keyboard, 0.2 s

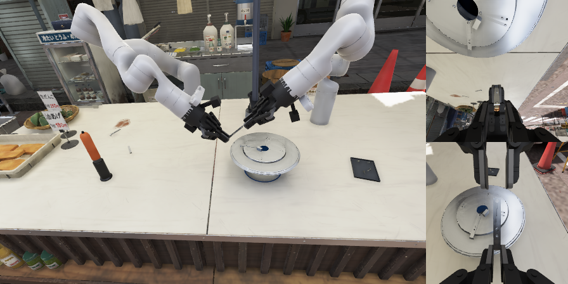R 2 381 576, 71 70 -4, -12 7 -99, 9. L 95 320 561, -70 70 12, -12 4 -99, 23. Camera 574, -4 58 82, 100 8 0

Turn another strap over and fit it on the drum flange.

R> x9 L> d29 r21 s5
